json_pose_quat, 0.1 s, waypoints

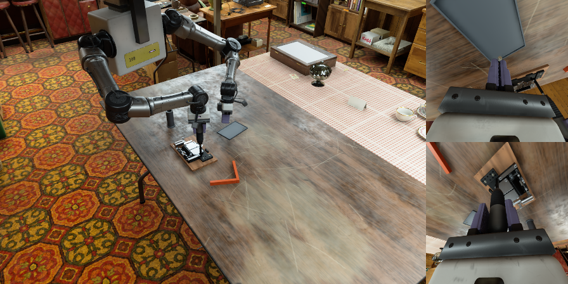R 513 -51 190, -2 2 -100, -69 -73 0, 32. L 442 210 68, 11 -26 -96, 72 -64 26, 2. Base. Camera 1413 -909 1083, -54 57 -62, 74 68 -2
{"right": {"position": [0.513, -0.051, 0.190], "rotation": [0.004, -0.929, 0.369, 0.013], "gripper": 0.032}, "left": {"position": [0.442, 0.210, 0.068], "rotation": [0.142, 0.907, 0.397, 0.001], "gripper": 0.002}, "base": [0.000, 0.000, 0.000]}

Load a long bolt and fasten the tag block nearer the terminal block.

{"right": {"position": [0.512, -0.052, 0.184], "rotation": [0.003, -0.930, 0.368, 0.010], "gripper": 0.000}, "left": {"position": [0.440, 0.190, 0.071], "rotation": [0.164, 0.921, 0.333, 0.117], "gripper": 0.000}, "base": [0.000, 0.000, 0.001]}
